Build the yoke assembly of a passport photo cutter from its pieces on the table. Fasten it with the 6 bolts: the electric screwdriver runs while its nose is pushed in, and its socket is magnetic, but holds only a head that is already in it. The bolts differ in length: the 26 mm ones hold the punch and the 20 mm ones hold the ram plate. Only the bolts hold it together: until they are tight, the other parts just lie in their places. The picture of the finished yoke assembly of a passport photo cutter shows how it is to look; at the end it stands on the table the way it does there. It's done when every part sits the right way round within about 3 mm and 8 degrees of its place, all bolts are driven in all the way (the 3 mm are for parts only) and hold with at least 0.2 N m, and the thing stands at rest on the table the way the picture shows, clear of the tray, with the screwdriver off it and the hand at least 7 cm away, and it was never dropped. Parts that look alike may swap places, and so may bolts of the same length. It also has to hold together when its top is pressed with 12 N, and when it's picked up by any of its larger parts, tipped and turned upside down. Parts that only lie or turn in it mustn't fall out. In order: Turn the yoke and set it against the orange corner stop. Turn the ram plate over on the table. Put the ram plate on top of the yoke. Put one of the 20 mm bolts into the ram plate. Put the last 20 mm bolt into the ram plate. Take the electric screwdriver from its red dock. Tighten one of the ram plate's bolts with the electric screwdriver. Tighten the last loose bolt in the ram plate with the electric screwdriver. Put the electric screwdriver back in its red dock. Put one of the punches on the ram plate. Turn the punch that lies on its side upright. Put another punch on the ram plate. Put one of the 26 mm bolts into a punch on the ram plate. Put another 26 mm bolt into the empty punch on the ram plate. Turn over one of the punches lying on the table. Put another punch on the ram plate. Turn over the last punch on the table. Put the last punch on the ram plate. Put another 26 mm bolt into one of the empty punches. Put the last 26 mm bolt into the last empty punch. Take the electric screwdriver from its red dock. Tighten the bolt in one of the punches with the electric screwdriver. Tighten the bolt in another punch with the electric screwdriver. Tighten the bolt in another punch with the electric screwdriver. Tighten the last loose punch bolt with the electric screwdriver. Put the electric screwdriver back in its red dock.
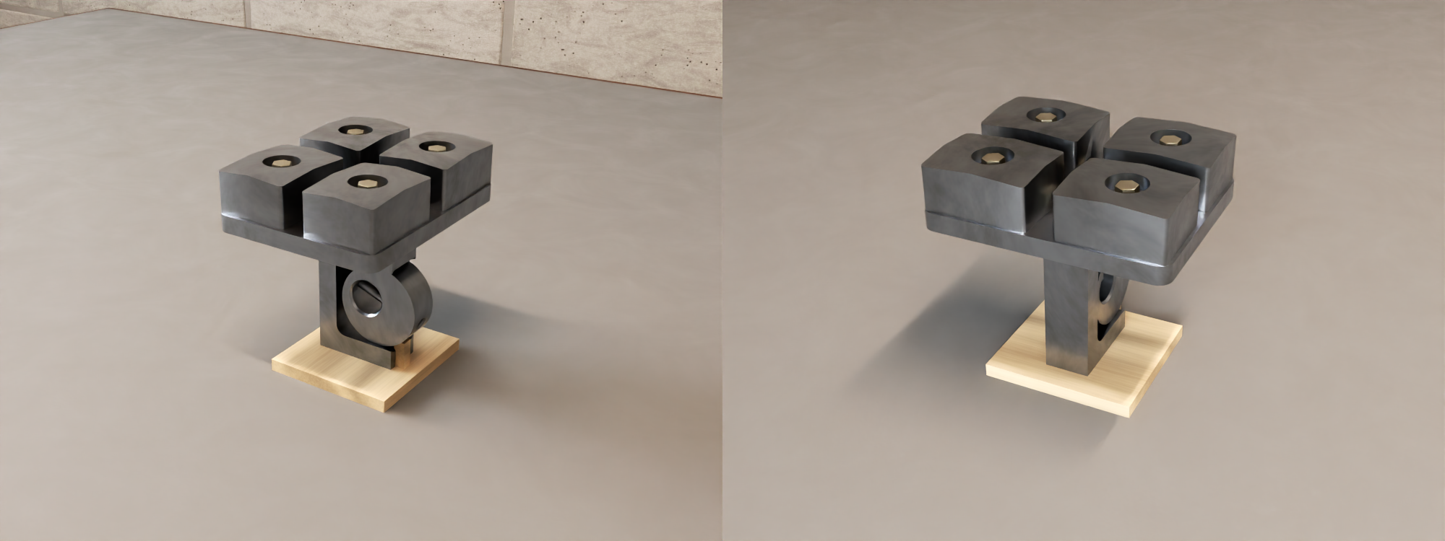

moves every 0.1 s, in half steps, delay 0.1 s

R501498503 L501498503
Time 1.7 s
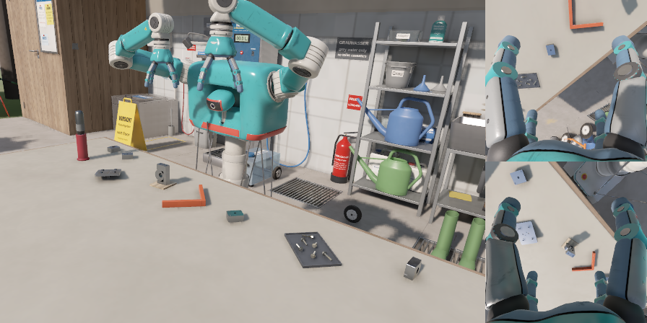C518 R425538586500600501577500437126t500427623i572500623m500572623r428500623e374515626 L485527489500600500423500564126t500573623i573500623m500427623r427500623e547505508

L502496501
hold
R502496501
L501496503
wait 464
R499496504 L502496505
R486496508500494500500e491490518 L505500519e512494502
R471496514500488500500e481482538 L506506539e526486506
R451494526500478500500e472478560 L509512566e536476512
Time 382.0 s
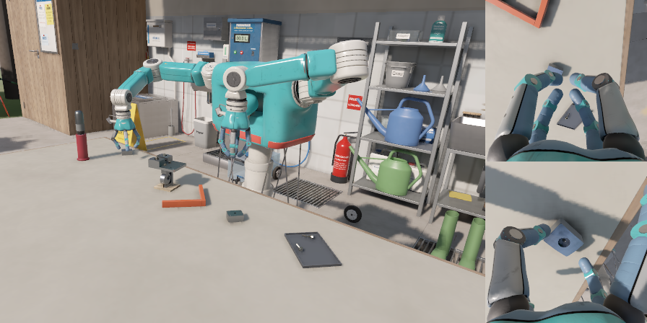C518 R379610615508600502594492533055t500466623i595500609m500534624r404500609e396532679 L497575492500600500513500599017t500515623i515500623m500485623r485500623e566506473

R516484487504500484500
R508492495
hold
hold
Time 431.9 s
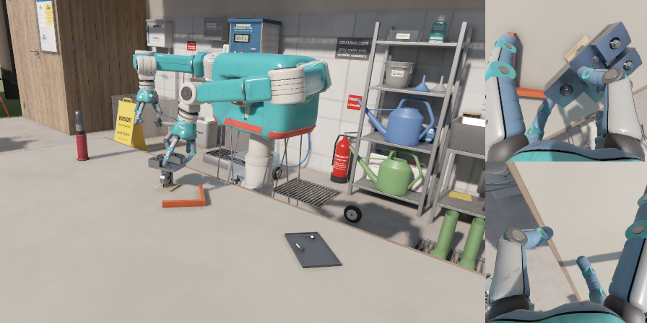C518 R410576588501600500403501523046t500470623i596500609m500530623r404500609e391520658 L450587516474596509410473533040t500527623i575500622m500474623r425500622e529523478

L484516520499506502500
L499530504
L502528501
L502516501
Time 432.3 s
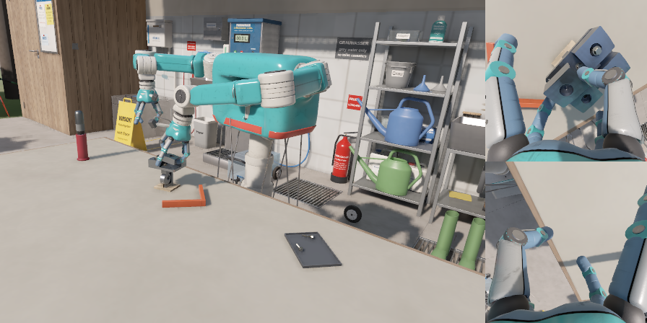C518 R410576588501600500403501523046t500470623i596500609m500530623r404500609e391521658 L446591520474596510412472537040t500527623i575500622m500474623r425500622e523526481

L501504503
hold
hold
L502496501
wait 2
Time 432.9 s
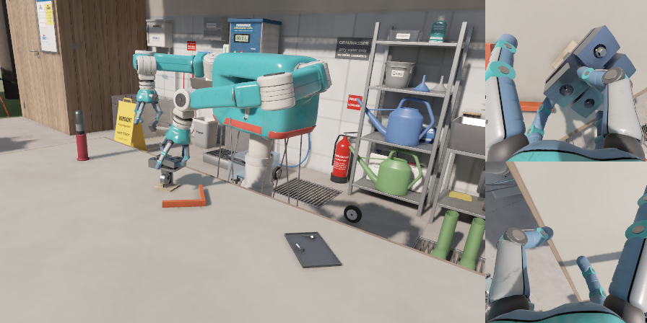C518 R410576588501600500403501523046t500470623i596500609m500530623r404500609e391520658 L446593520474596510412472537040t500527623i575500622m500474623r425500622e523527481

hold
hold
hold
hold
Lt500487495
hold
hold
hold
hold
Lm500521491
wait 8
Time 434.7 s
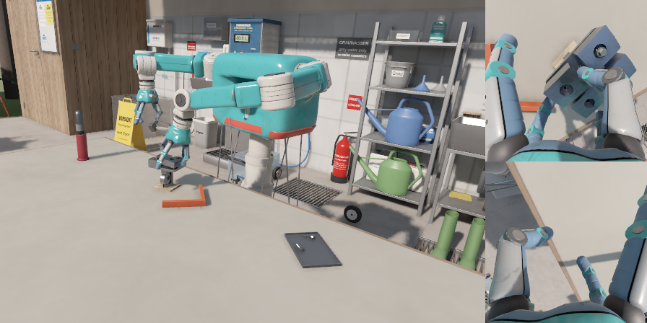C518 R410576588501600500403501523046t500470623i596500609m500530623r404500609e391521658 L446593520474596510412472537040t500527623i575500622m500474623r425500622e523527481

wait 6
L501496503499500497500
L499498504498500495500
L499498504498500495500
L502498501
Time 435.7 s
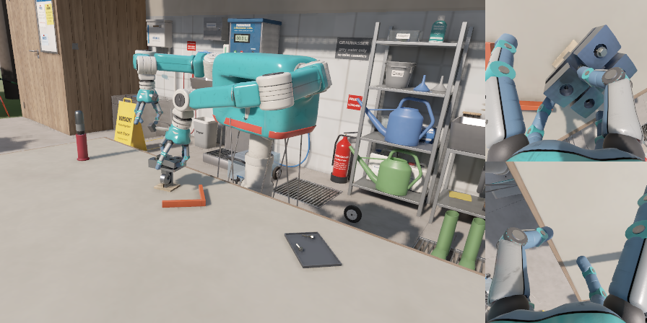C518 R410576588501600500403501523046t500470623i596500609m500530623r404500609e391521658 L446593520476596510411474538040t500527623i575500622m500474623r425500622e522527482

hold
L502498501
hold
L500500500
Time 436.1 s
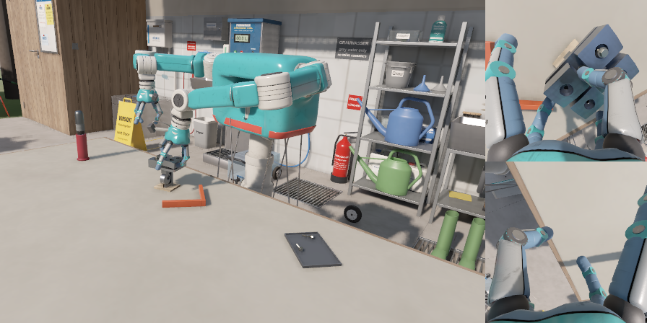C518 R410575588501600500403501523046t500470623i596500609m500530623r404500609e391520658 L446594520477597509411475538040t500527623i575500622m500474623r425500622e521527482

L500498500
hold
L501496503
L501498503
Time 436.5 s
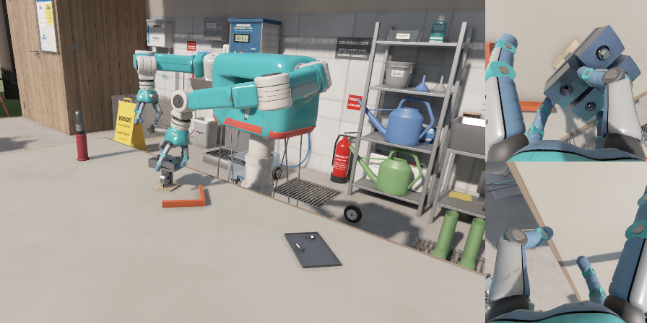C518 R410576588501600500403501523046t500470623i596500609m500530623r404500609e391520658 L446594520477597509411475538040t500527623i575500622m500474623r425500622e521528482

hold
hold
hold
hold
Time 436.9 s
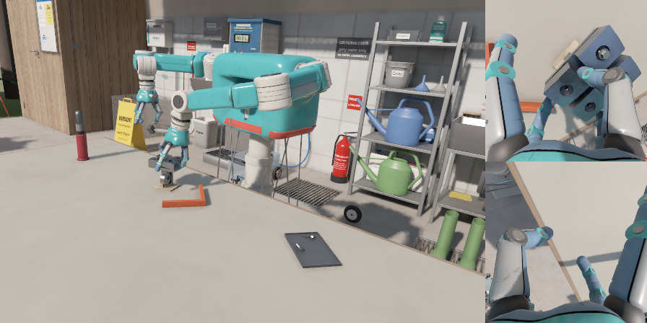C518 R410576588501600500403501523046t500470623i596500609m500530623r404500609e391520658 L446595520477597509411475538040t500527623i575500622m500474623r425500622e521528482

hold
hold
hold
hold
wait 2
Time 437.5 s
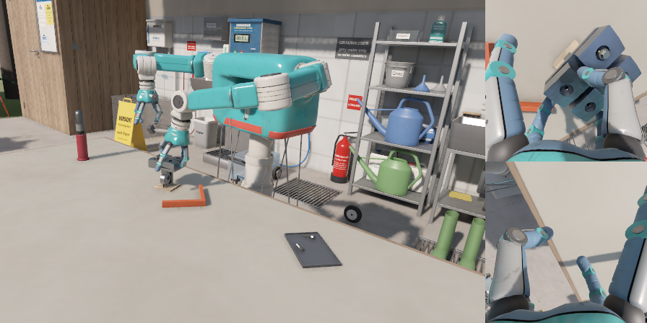C518 R410576588501600500403501523046t500470623i596500609m500530623r404500609e391521658 L446595520477597509411475538040t500527623i575500622m500474623r425500622e521528482

hold
hold
hold
hold
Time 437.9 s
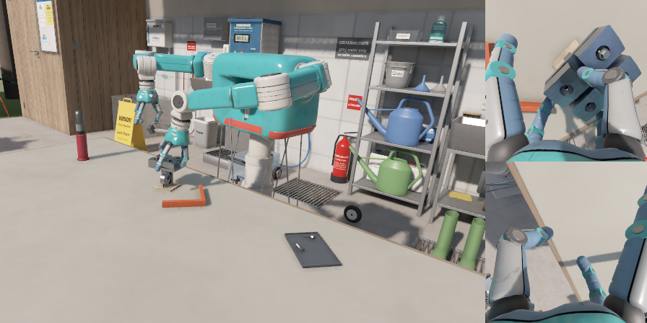C518 R410576588501600500403501523046t500470623i596500609m500530623r404500609e391521658 L446595520477597509411475538040t500527623i575500622m500474623r425500622e521528482

hold
hold
Lm500521490
hold
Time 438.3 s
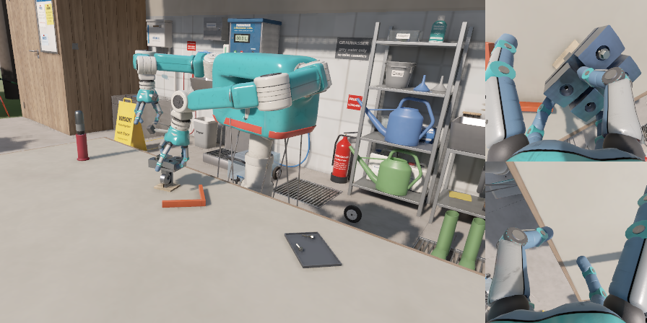C518 R410576588501600500403501523046t500470623i596500609m500530623r404500609e391521658 L446595520477597509411475538040t500527623i575500622m500474623r425500622e521528482

L502496501t500491497m500515494
Lt500497499m500504499
Lt500501500m500499500
Lt500502500m500498500
Lm500498500
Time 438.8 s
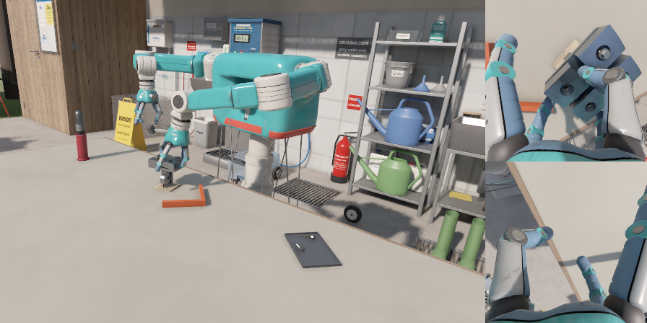C518 R410576588501600500403501523046t500470623i596500609m500530623r404500609e391521658 L446595520477597509411475538042t500529623i575500622m500473623r425500622e521528482

hold
Li505500498m500499500r495500498
L504494501i506500497r494500497
L506488500
